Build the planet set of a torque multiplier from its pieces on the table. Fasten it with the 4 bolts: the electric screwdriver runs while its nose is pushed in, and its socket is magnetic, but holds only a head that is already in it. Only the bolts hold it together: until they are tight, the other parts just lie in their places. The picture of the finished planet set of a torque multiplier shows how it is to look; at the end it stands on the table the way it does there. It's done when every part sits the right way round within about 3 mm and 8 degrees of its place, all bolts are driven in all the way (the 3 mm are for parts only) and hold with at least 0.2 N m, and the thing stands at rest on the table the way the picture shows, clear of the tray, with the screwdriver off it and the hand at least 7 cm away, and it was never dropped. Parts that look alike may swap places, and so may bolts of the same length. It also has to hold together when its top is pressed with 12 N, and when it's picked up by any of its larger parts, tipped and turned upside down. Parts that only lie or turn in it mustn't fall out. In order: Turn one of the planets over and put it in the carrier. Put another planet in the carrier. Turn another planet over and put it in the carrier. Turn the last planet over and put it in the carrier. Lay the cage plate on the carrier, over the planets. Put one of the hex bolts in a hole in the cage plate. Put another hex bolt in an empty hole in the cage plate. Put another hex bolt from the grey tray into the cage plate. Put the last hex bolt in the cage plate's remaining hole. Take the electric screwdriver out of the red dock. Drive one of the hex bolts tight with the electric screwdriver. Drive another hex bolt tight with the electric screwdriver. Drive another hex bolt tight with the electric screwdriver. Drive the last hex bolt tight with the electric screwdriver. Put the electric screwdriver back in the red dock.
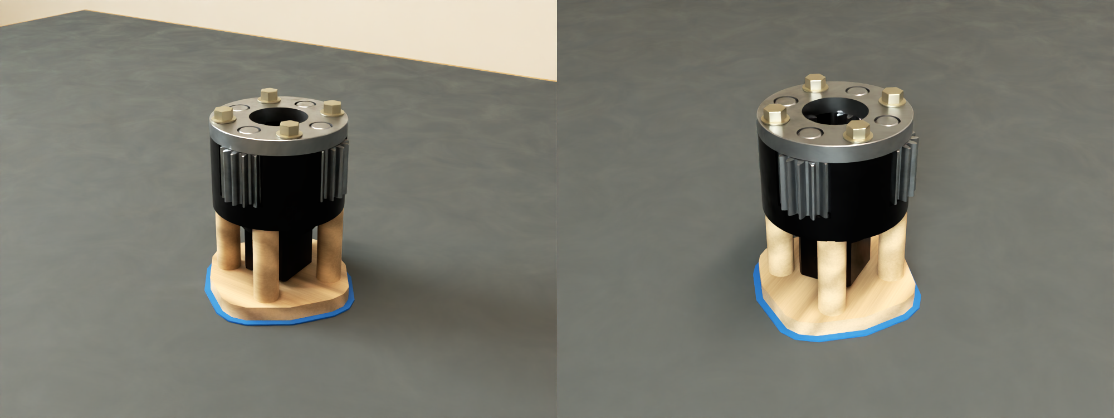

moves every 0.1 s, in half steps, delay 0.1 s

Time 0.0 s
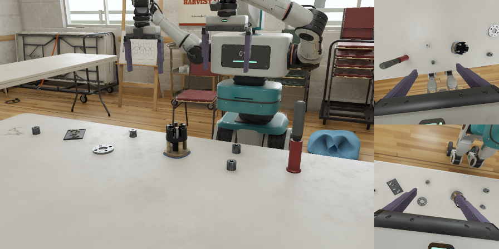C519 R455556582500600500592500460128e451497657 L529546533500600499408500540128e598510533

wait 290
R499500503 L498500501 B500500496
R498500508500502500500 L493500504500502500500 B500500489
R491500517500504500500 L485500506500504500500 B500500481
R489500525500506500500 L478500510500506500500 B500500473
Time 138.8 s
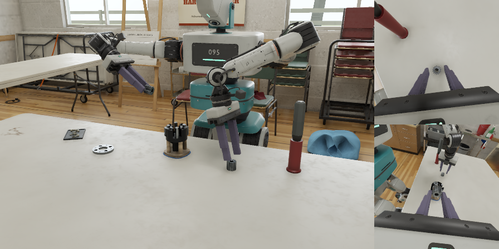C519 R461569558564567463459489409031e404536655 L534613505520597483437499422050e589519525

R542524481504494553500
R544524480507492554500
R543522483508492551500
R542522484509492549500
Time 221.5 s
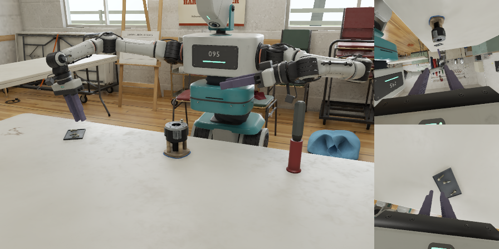C519 R379610594519598505416513553023e404535654 L528556529413526542457500410050e646548545

R438532526499548526500e503512536
R457534517497544523500
R474526511497534518500
R490520506498522513500e501516521
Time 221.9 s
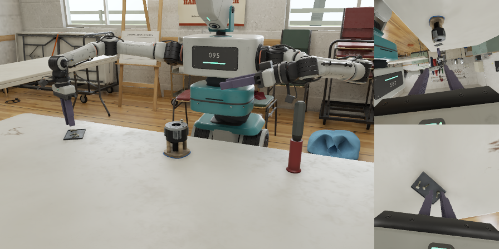C519 R369617598503600500437501577023e405538661 L528556529413526541457500410050e646550545

R498512501500512507500 Le501492502
Re500504504
R500500500 Le501496502
Re499508503
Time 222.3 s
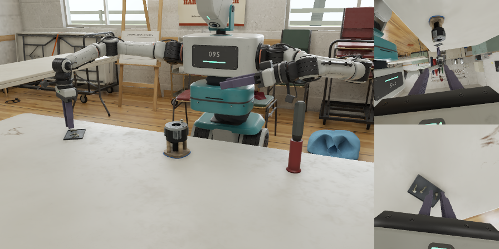C519 R368618598500600500441500581023e405538663 L528557529413526542457500410050e646550545

hold
hold
hold
hold
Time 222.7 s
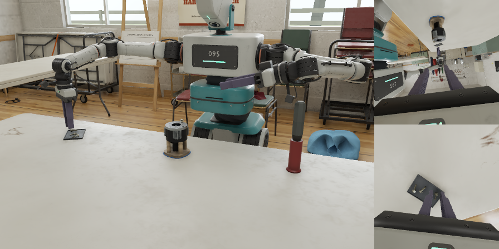C519 R368618598500600500441500581023e405539663 L528557529413526542457500410050e646549545

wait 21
R500502500
R500506500
R500512500
R499518498
R499520498
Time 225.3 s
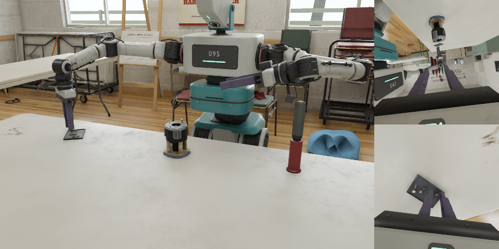C519 R368620598500600500441500581023e405540662 L528557529413526542457500410050e646549545

R502516499
R502510499
R500504500
hold
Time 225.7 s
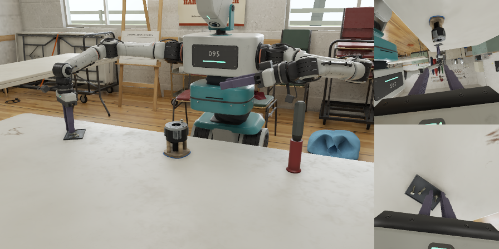C519 R368623598500600500441500581023e405540662 L528557529413526542457500410050e646549545

R500502500500500500477
hold
hold
hold
R499502498499500498500
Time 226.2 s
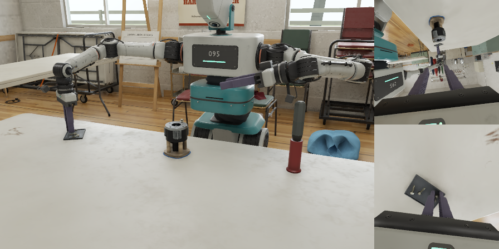C519 R368623598499600501441499581013e405540662 L528557529413526542457500410050e646549545

hold
hold
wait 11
R500496500499498498500
R500486500500492496500
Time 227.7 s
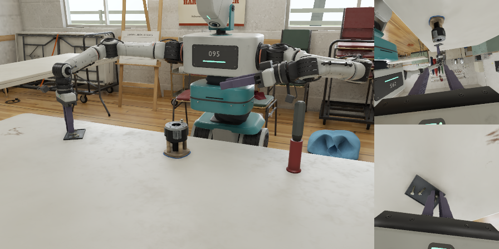C519 R368623598500600500441500581013e405540662 L528557529413526542457500410050e646549545

R507472496499482491500
R520460490500470484500
R537456484499460479500
R559460474499452475500
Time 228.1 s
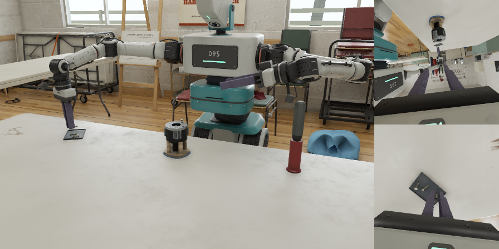C519 R370617597507600500431505572013e404539660 L528557529413526542457500410050e646549545

R576468463495450473500
R586472457491450470500
R591472457488450470500e501490464
R592474458487450471500 Le501496502
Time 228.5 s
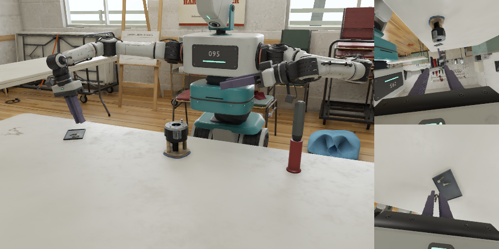C519 R388609589529596503411526537013e404537651 L527557529413526542457500410050e646550545

R593474460484452470500e501498467
R594476462481452469500 Le501494502
R592476463479454469500e501514471
R592472458476456468500 Le503494501
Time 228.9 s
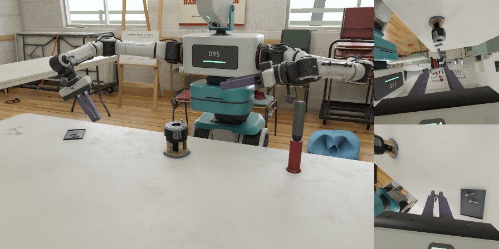C519 R406604581546589505411546503013e404536646 L528557529413526542457500410050e646550545

R590478459474458469500
R585474460472462470500
R582478462472464470500
R583476459470464469500
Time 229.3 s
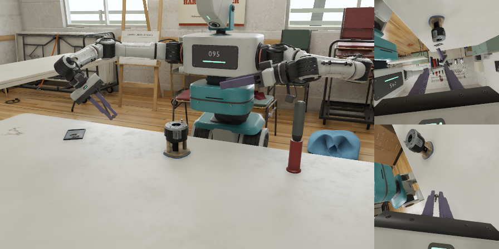C519 R428598571565576507432562461013e405539636 L528556529413526542457500410050e646549545

R586474457464466468500
R591474457462468469500
R591474457461468467500e511518460
R590474459461470467500
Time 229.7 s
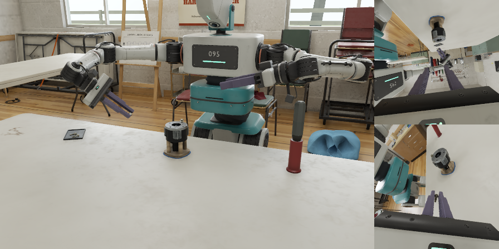C519 R448592562579561508461560430013e407544628 L527557529413526542457500410050e646549545

R589474458459474467500
R590474459459476467500
R587476459457478468500
R581484460454480467500
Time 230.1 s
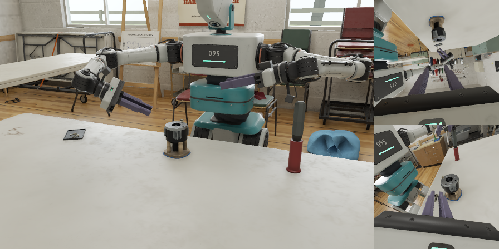C519 R467586552590542510491540409013e411551619 L527557529413526542457500410050e646548545

R568494466455484469500e523540465
R549506477461488470500
R529514487467492476500
R513516494476494484500
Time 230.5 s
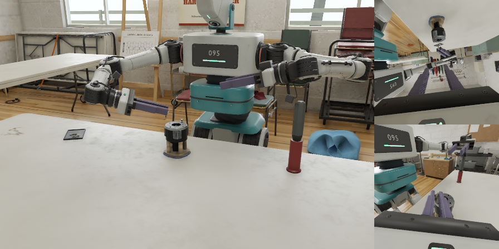C519 R481586546597524511509509401013e416560613 L528557529413526542457500410050e646548545

R502512499488496491500
hold
hold
hold
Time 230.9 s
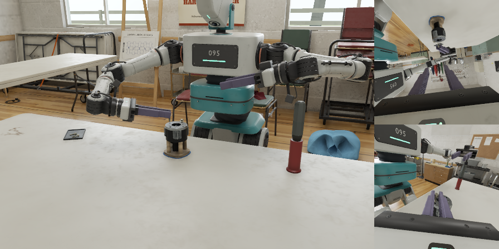C519 R482588546598518511511500401013e417563612 L527557529413526542457500410050e646548545

hold
hold
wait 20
R502502499497500499500
hold
